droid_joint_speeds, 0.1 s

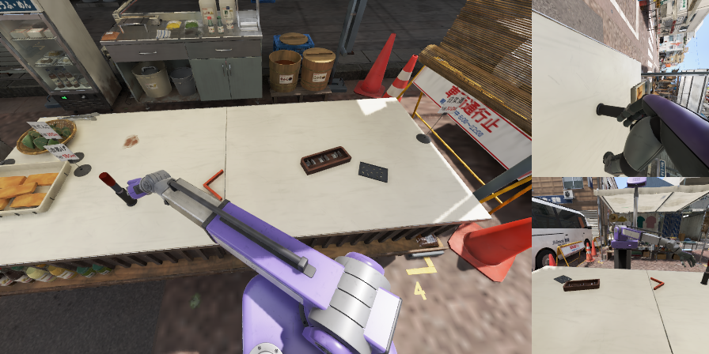R joints -50 80 175 23 -32 -91, 548 634 906, 66 18 -73, -34 94 -7, 55, tips 15 13 122, 21 83 123, 4 83 123, -13 83 120, -28 85 106. Torso joints 683. Base. Head -5 54. Camera 29 167 1653, 59 -5 -81, -9 -100 0

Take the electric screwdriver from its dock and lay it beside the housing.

[-0.27, 0.03, 0.136, -0.57, 0.13, 0.51, 0.40, 0.000, 0.000, 0.000, 0.000, 0.000, 0.000, 0.000, 0.000, 0.000, 0.000, 0.000, 0.000, 0.000, 0.000, 0.000, 0.000, 0.000, 0.000, 0.00, 0.00, 0.00]
